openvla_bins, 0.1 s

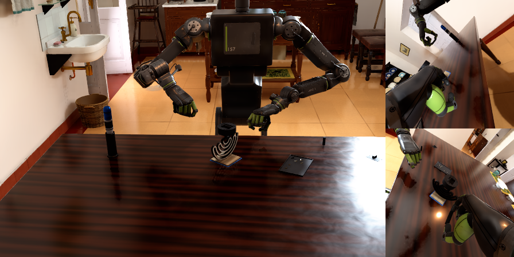R -31 -49 1759, 5 88 48, 81 25 -53, 19, tips 16 23 107, 17 71 107, 6 44 67, -10 42 59, -21 40 54. L 282 14 1890, -25 96 8, 90 20 38, 10, tips 17 -29 106, 17 -65 108, 6 -43 73, -10 -40 65, -21 -39 59. Base. Camera 828, -4 -92 -40

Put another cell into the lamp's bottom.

144 129 120 129 131 129 11 128 128 128 128 128 128 128 128 128 128 128 128 128 128 128 139 131 125 129 114 113 27 128 128 128 128 128 128 128 128 128 128 128 128 128 128 128 128 128 128
